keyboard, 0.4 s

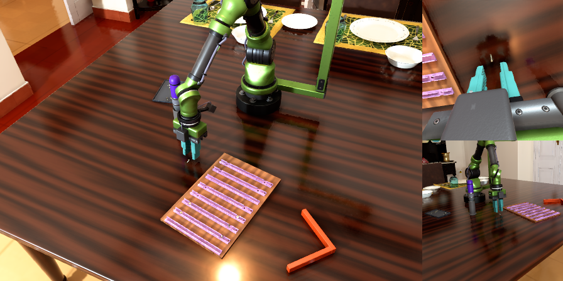R -98 791 809, -4 100 -4, -81 0 59, 27. Camera 819, -3 68 74, 100 4 0

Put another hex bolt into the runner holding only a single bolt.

> f13 x11
